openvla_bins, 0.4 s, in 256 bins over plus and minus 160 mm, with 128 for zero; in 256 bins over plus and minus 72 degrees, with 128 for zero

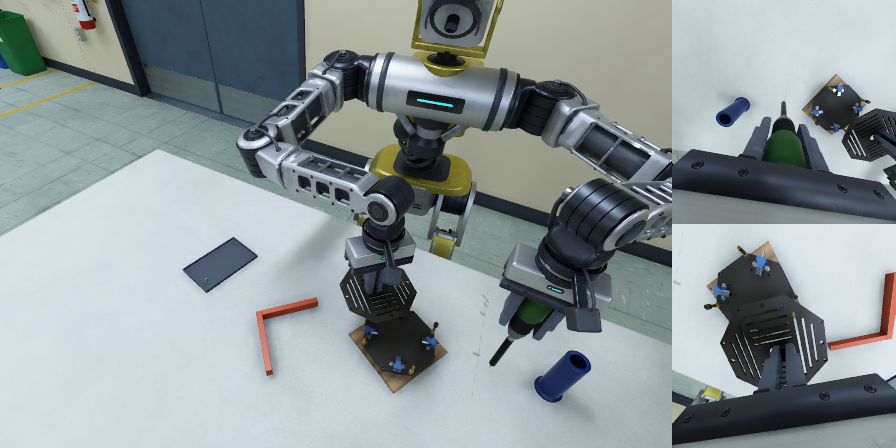R 71 117 668, -4 73 68, -95 18 -25, 7. L 272 145 512, -5 74 67, -88 -35 33, 36. Base. Camera 658, 4 -73 -68

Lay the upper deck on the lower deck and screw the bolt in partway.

161 168 107 129 109 111 1 128 128 128 128 128 128 61 128 128 128
